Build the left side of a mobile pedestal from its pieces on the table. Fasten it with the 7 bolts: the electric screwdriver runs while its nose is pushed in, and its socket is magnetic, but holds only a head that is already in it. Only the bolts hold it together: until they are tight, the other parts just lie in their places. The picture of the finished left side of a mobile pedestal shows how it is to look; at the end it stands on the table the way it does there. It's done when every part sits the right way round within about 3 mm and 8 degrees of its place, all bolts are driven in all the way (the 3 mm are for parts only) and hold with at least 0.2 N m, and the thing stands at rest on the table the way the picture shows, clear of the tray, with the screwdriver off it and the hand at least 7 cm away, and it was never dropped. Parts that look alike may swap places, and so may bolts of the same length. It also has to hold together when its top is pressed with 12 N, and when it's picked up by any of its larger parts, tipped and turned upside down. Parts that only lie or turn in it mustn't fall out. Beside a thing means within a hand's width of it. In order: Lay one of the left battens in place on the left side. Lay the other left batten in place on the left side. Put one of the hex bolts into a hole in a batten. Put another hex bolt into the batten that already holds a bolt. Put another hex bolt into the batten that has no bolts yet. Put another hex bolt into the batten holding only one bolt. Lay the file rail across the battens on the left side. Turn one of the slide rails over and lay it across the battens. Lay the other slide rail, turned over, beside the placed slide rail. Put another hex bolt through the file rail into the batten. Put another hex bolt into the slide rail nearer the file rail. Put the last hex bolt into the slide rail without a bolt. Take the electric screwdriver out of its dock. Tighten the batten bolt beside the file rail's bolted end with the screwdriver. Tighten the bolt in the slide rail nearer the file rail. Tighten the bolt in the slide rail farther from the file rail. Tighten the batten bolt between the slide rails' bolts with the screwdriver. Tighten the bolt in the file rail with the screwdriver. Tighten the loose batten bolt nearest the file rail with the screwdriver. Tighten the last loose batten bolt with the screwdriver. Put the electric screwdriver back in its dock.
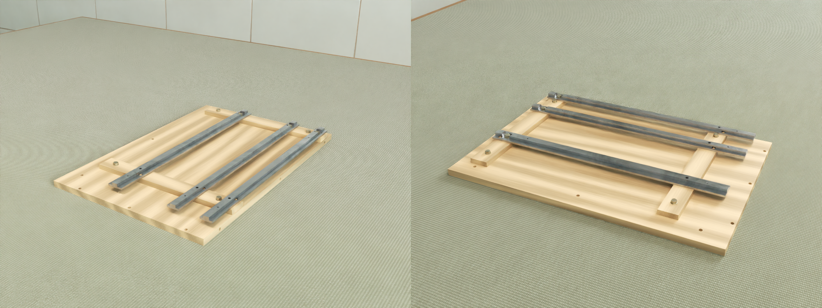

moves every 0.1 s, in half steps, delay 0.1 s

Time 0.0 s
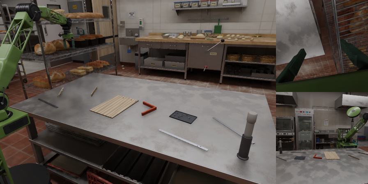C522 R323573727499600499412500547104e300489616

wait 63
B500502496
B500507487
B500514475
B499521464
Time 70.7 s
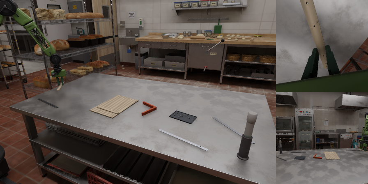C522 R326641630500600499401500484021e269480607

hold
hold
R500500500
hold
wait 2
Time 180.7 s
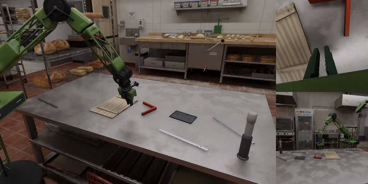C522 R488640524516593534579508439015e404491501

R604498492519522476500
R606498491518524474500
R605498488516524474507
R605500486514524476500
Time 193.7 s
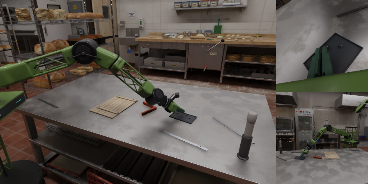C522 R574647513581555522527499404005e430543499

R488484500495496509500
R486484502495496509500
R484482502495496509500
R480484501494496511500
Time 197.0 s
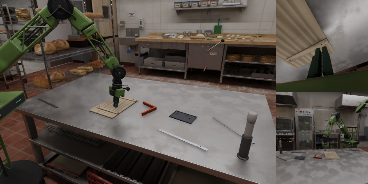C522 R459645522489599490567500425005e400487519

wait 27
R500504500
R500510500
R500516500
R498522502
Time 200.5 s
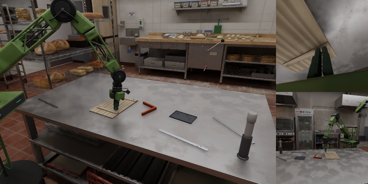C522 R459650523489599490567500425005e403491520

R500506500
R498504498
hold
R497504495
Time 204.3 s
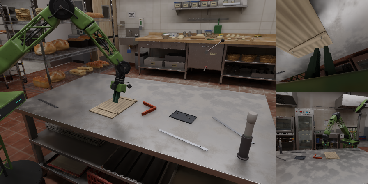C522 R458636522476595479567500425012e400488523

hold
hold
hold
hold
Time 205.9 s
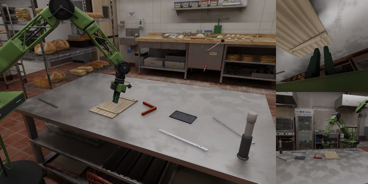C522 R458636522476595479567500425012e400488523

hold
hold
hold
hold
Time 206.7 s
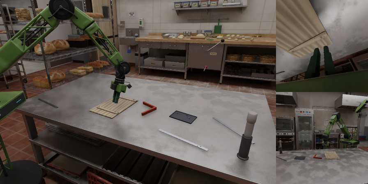C522 R458636522476595479567500425012e400488523

hold
hold
hold
hold
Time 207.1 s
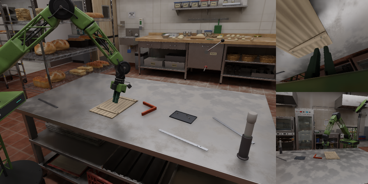C522 R458636522476595479567500425012e400488523

B499501500
B494503499
B488506498
B483510497
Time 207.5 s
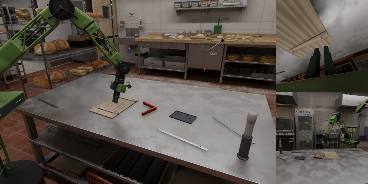C522 R457637522476595479567500425012e399488523

B477513496
B471515495
B466518494
B462521493
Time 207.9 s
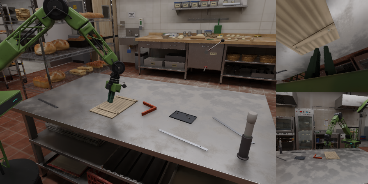C522 R447636525476595479566500425012e389488526

B458522492
B453524491
B449526491
B446528491
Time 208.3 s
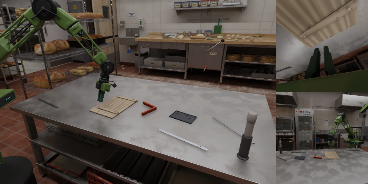C522 R429636529475595480564500423012e371488532

B443529490
B440529489
B438529489
B436529489
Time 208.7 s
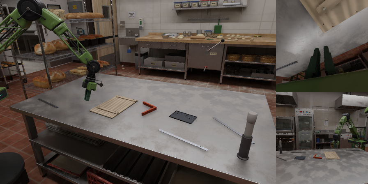C522 R404636536475595481561500421012e346488540

B436530489
B435529489
B435527489
B436527489
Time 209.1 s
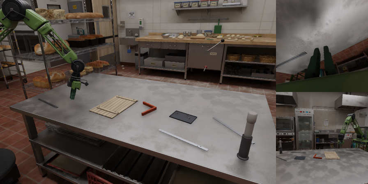C522 R376637543474595481559500419012e318488549

B438526489
B439525490
B441523490
B444521490
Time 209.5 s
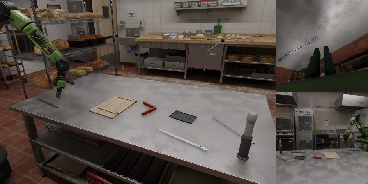C522 R349636549474595482556500417012e292488558

B448520491
B452518492
B457515493
B462514493
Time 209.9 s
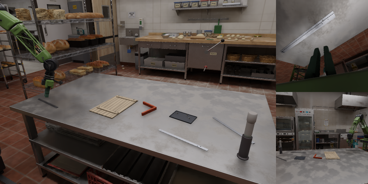C522 R326636555473595483554500416012e269488565

B466512494
B471509496
B478508497
B484506497
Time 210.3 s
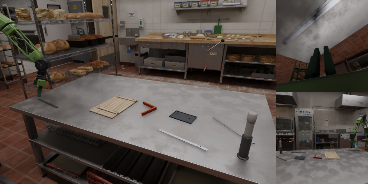C522 R311636558473595484552500415012e254488570

B489503498
hold
hold
hold
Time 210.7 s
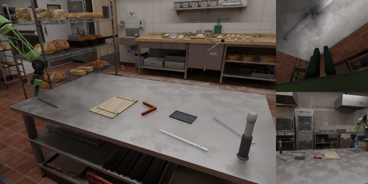C522 R307636560473595484551500414012e250488571

hold
hold
hold
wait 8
R500500502502494500500
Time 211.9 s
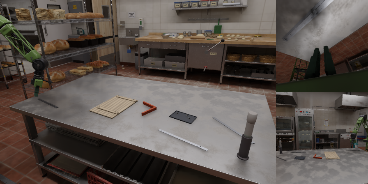C522 R307636560473595484552500414012e250488571

R499498506502488500506
R498496512504476499500
R499494518508462499510
R499492524510450499500
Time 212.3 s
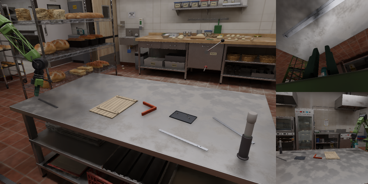C522 R307636562476595483563502423024e249487573

R498492528512442500507
R498490532512438500500
R498490532512436500506
R498490532514438498500
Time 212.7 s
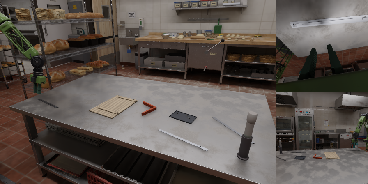C522 R307634569484597482591508459035e245482577

R498490532514438498507
R499492534512438500500
R499490534512438500506
R497488534514438500500
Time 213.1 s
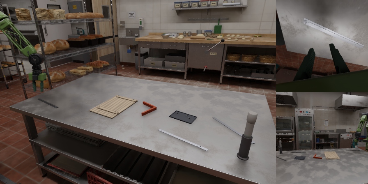C522 R306632576492599486599509507047e241478581

R495488534514438500506
R495492536512436500500
R495492534512438498507
R496490532512444500500
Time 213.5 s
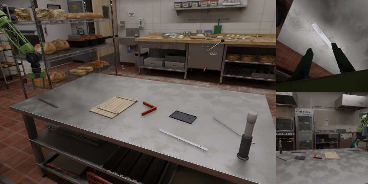C522 R305630584498600494584506554058e238474583

R496492528510452499500
R497496520508466499500
R498496512506478501500
R499498506504488501500
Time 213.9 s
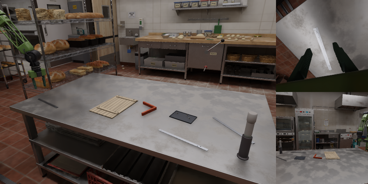C522 R305628590499600500563500578060e235472584

hold
hold
hold
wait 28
R502504498
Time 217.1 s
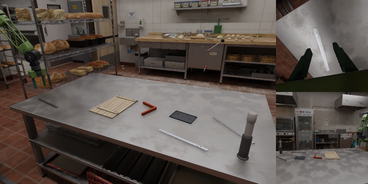C522 R305628590499600501560500580060e235471583

R505510495
R506524489500500500490
R508540483
R514554476500500500488
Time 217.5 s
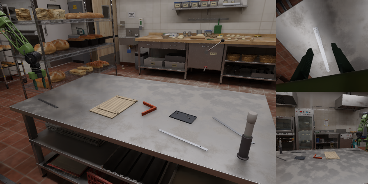C522 R306632588499600501560500580050e237473583

R516564470
R516568470500502500493
R514564476
R511552481498500500494
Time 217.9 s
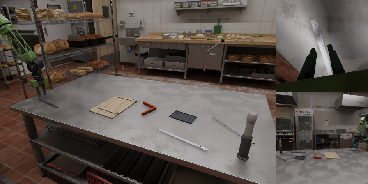C522 R309646582499600501561500579032e246483579

R506540489
R505528495
R502518498
R500514500
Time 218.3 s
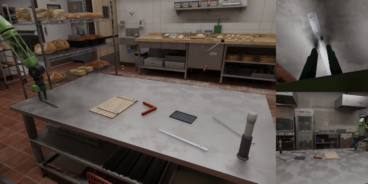C522 R310654580499600501561500579026e251490578

R500510500
R500508498
R500508500
R500506500
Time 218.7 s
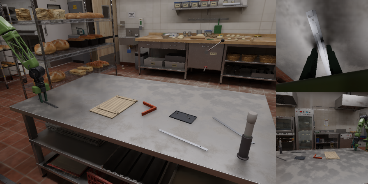C522 R310656580499600500561500579026e253492578

R500504500
R500504500
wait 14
R500504500500500500483
hold
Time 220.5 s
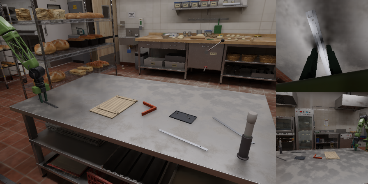C522 R310657580499600501561500579026e253492578

hold
hold
hold
hold
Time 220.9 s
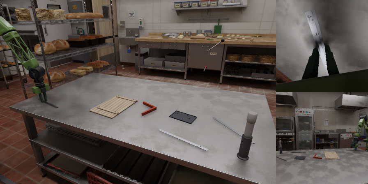C522 R310657580499600501561500579019e253492578

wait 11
R500498500
R500494500
R500482498
R500470498
R500460500
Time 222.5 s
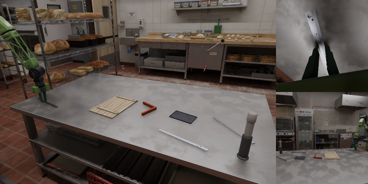C522 R310655580499600501561500579019e252491577

R502454500
R500456500
R500462500
R500472500
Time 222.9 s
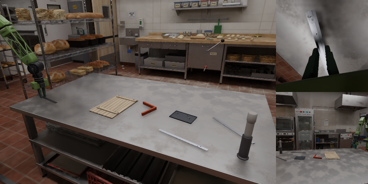C522 R310646580499600501561500579019e247485577

R500482500
R500490500
hold
hold
